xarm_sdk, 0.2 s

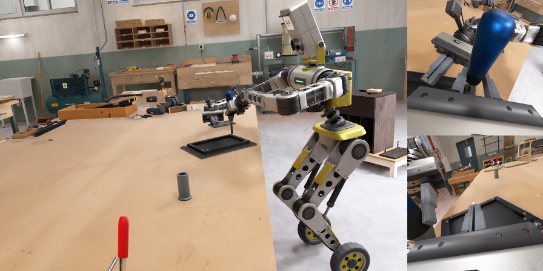R 523 -99 109, 9 99 -12, 100 -9 0, 2. L 434 -131 142, 19 -83 -52, -97 -23 1, 34. Base. Camera 937 1622 521, -19 -95 -26, -97 22 -8
right.set_servo_cartesian([522.8, -98.8, 109.2, 178.3, -82.9, 86.7])
right.set_gripper_position(17)
left.set_servo_cartesian([434.0, -130.8, 142.3, 178.8, -58.9, -75.8])
left.set_gripper_position(266)
base.move(0.0, 0.0, 0.0)

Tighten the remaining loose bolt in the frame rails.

right.set_servo_cartesian([523.3, -99.1, 108.9, 178.7, -83.0, 86.3])
right.set_gripper_position(34)
left.set_servo_cartesian([435.0, -131.2, 136.6, 179.4, -58.6, -76.2])
left.set_gripper_position(189)
base.move(0.0, -0.1, 0.0)
